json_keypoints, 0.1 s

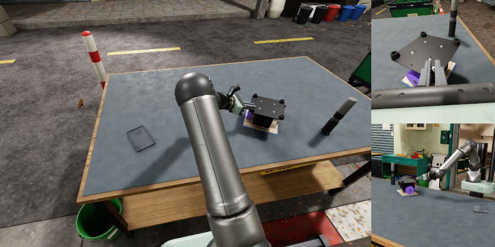R 602 -305 141, 0 -95 -31, -100 0 2, 6. Base. Camera 12 135 694, 69 -13 -71, -18 -98 0
{"arm": {"points": [602.1, -190.6, 177.9, 614.8, -304.6, 140.4, 588.7, -304.7, 141.0]}, "base": [0.0, 0.0, 0.000]}

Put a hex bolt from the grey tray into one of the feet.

{"arm": {"points": [602.4, -191.0, 178.2, 611.8, -304.7, 139.5, 591.7, -304.8, 140.1]}}
